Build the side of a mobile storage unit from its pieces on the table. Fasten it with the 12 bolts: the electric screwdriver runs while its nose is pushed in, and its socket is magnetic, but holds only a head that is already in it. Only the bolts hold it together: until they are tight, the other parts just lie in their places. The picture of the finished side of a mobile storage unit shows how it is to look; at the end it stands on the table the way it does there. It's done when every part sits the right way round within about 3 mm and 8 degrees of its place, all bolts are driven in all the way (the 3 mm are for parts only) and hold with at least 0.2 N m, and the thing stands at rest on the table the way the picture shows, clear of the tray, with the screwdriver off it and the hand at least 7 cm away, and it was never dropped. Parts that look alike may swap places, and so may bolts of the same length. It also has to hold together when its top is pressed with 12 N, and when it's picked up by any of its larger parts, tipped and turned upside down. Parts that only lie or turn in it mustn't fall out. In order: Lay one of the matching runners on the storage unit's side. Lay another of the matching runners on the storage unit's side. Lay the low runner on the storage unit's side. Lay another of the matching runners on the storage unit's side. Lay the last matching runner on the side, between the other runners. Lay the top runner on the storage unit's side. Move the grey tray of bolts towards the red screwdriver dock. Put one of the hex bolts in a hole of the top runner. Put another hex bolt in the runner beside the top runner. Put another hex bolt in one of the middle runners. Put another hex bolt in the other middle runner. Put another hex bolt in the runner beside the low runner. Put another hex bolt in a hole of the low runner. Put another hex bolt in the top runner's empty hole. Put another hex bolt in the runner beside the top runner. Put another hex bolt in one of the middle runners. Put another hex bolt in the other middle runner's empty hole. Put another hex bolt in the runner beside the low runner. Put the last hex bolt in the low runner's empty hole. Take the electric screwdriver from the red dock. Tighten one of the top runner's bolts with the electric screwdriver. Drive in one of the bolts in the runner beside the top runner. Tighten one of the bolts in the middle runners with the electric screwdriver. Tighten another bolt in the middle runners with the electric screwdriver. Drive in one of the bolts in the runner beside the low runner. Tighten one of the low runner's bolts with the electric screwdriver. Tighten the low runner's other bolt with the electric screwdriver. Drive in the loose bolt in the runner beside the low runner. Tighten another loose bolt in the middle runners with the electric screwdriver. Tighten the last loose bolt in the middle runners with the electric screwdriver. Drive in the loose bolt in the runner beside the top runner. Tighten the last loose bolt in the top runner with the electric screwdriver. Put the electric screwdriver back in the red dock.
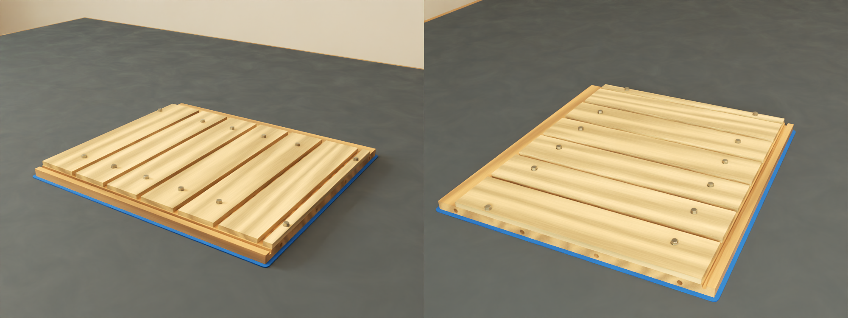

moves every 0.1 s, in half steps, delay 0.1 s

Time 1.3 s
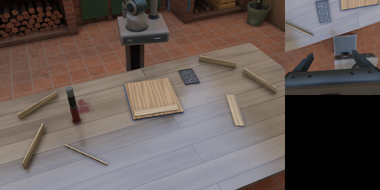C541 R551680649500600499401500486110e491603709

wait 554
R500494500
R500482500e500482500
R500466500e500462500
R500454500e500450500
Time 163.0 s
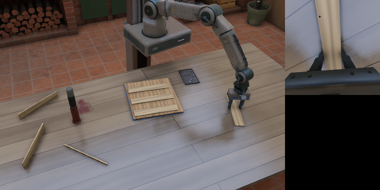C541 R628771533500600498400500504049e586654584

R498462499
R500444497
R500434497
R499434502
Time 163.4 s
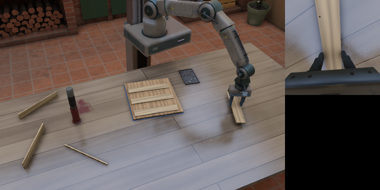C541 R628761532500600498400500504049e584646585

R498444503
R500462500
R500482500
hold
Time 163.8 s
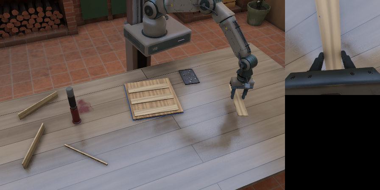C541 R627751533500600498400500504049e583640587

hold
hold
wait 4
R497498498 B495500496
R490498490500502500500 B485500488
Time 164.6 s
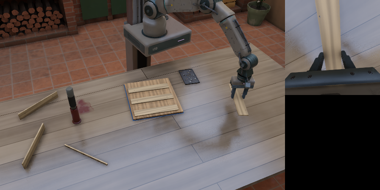C541 R627751533500600498400500504049e582640587

R474498482500506500500 B473501477
R461496473501508498500 B461501467
R457498467501508498500 B451502460
R462498474498506499500 B444502455
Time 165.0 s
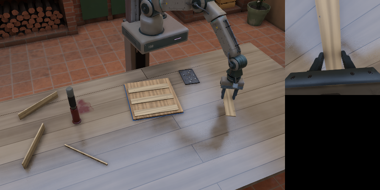C541 R605751531500600499401500516049e564640592

R467498482497506500500 B439503451
R475498487500506500500 B437503449
R482498490 B437503448
R493500495 B439503451
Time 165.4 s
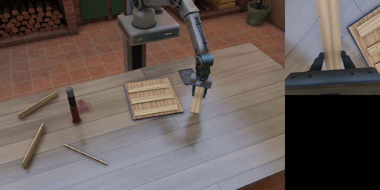C541 R565750539500600499406500535049e537639607

R504500501 B443503455
R515500506499498502500 B451502462
R528500509499496502500 B461501470
R541502511500494500500 B472501479
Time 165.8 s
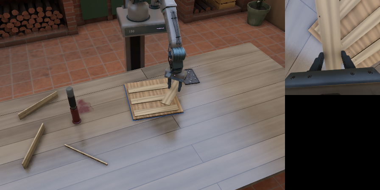C541 R539750554499600498411500546049e522639624

R545502512502492501500 B483501487
R545502512502492501500
R545502512500492500500
R532502510500494500500
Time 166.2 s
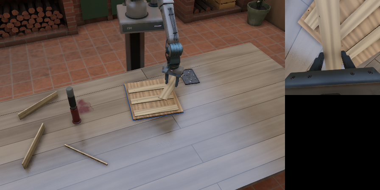C541 R543750561499600499410500544049e524640629

R514498508
hold
hold
hold
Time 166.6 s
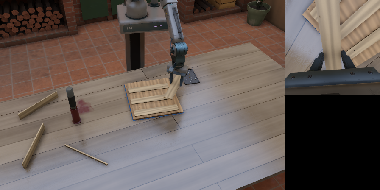C541 R546750562499600499409500542049e525640630

R500500500
hold
hold
B500500500
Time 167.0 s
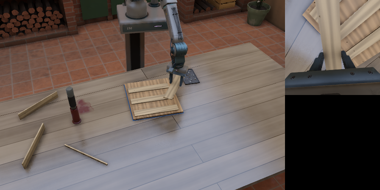C541 R546751562499600499409500542049e525640629

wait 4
R500498500
R500496500
R498490499500498500500
R496482502500496500500
R491480506500488500500
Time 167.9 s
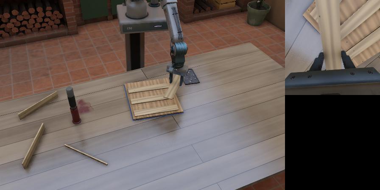C541 R545749562499600499409500541049e525638630

R482486509500472500500
R471496514500458500500
R466506518500450500500
R461512521500446500500
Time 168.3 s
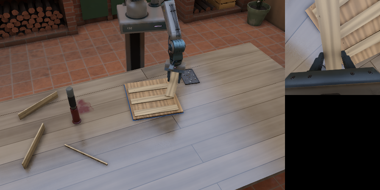C541 R541747564499600498402500519049e520633630

R459512520500442500500
R457510519500442500500
R457510524502442501500
R458512525502442501500
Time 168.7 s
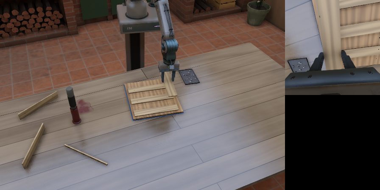C541 R531750568500600498403500475049e511630629

R458512525500444500500
R458516525500444500500
R460516526500442500500
R460516526500442500500
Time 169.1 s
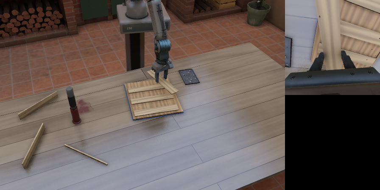C541 R523753574500600499423499436049e502628628

R458514525500442500500
R460514523500444500500
R461512521500444500500
R461512521500442500500
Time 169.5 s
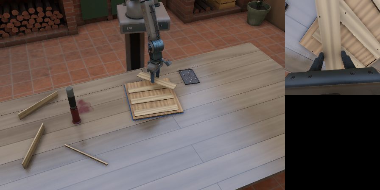C541 R514756578501600499457499410049e493627628

R459512520502442501500
R460514519502444501500
R463516518500448500500
R470520515500456500500
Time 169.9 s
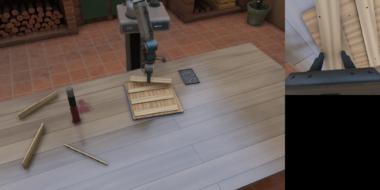C541 R506759583501600500499500400049e484627627

R480526511500470500500
R490528508500482500500
R497522505
R496514502500498500500
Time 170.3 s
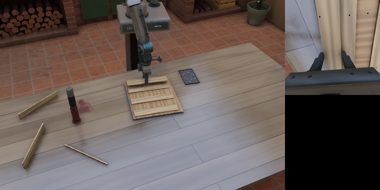C541 R502765585501600500520500402049e481631626

R497508500
R500504500
hold
hold
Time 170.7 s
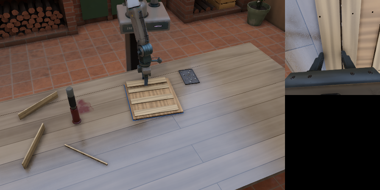C541 R502766585501600500520500402049e482632625

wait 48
R499502502
R499504502
R500504503
R502504501
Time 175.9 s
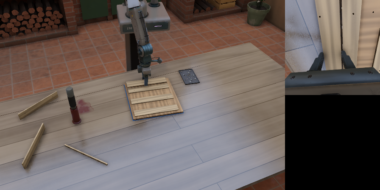C541 R502767585501600500520500402049e482632625

R500502500
R498502499
hold
R500502500
